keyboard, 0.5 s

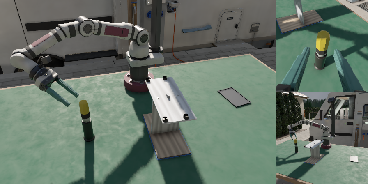R -258 552 729, 78 55 -30, -36 1 -93, 50. Camera 745, 0 58 81, 100 0 0

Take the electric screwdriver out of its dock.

> d14 f11 s5 l1
